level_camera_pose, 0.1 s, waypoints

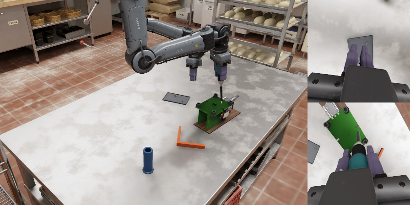R 311 549 1110, 17 98 5, 34 -1 -94, 34. L 236 716 1404, 2 97 -24, -61 -18 -77, 10. Base. Camera 1616, 1 53 85, 100 -1 0
R578637528517598505534499406034 L559679601502597476439482423010 B500500500

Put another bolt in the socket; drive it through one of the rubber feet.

R575640520502600500527500404025 L550688593502594467407490465010
